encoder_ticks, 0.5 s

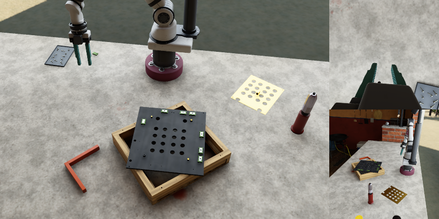R joints 81 28 120 10 40 -115, 101 -330 82, 20 4 -98, 10 -99 -2, 34. Camera 1135 170 966, -67 -10 -73, -15 99 0
2975,2368,3409,2163,2506,738,34

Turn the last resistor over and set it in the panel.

3204,2388,3420,2196,2466,709,34
